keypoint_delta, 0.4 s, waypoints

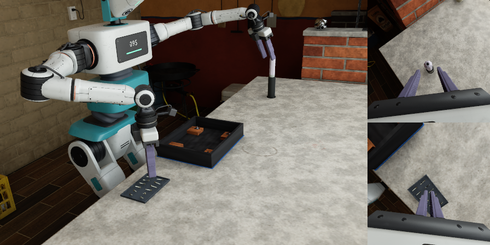R -136 582 1020, 0 100 0, 23 0 -97, 9. L 421 408 1865, 38 90 21, 48 0 -88, 56. Base. Camera 637, -2 38 93, 100 5 0

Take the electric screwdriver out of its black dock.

R505500501485500496516500503 L500500500500500500500500500 B500500500
